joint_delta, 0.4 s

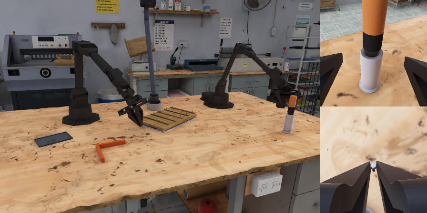R joints 34 8 116 4 25 66, 432 -211 834, 41 32 -85, -47 -73 -49, 6. L joints -31 19 110 88 60 57, 548 559 897, 77 -54 -34, -58 -82 1, 63. Camera 1417 -471 1230, -90 33 -29, 34 94 1

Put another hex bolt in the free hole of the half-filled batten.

R630546423385530394494
